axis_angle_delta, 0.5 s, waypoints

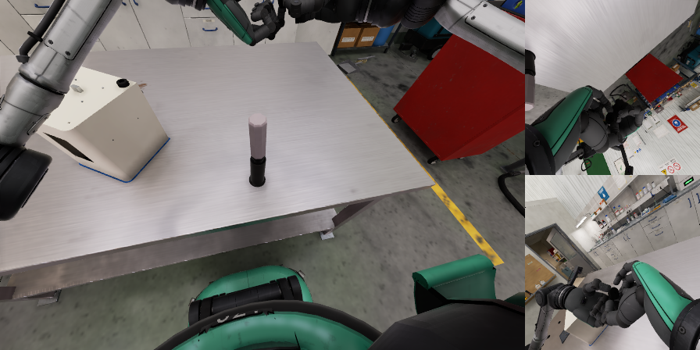R 564 -136 348, 0 97 -26, 100 2 8, 20, tips 17 22 107, 17 71 108, 7 44 74, -10 40 66, -21 39 59. L 564 -153 350, 0 -97 25, -9 25 96, 10, tips 18 -29 106, 18 -62 108, 7 -45 65, -10 -42 58, -21 -41 53. Base. Camera 169 -18 440, 51 -15 -85, -21 -98 5

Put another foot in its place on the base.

right position: -0.1 -0.4 0.0; thumb: 0.0 0.0 0.0; index: 0.0 0.0 0.0; middle: 0.0 0.0 0.0; ring: 0.0 0.0 0.0; little: 0.1 0.0 0.0
left position: 1.4 6.3 -0.9; rotation: 0.82 -0.44 -0.36 10.6; gripper: 0.6; thumb: 0.0 -0.2 -0.1; index: 0.0 0.4 -0.2; middle: 0.0 0.0 0.0; ring: 0.0 0.0 0.0; little: 0.1 0.1 0.1
base: 0.0 0.0 0.0
